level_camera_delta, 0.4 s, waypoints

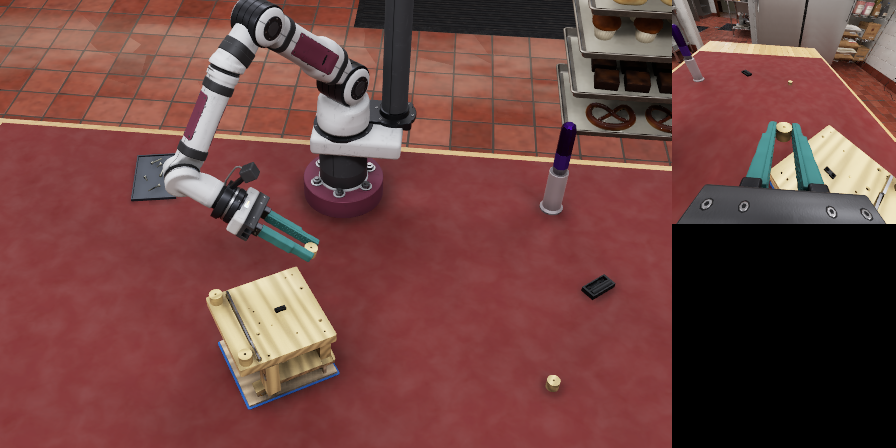R -58 1030 993, 85 47 -24, -27 -1 -96, 21. Camera 1224, -1 70 71, 100 1 0

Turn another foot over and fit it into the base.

R464542509493513475479
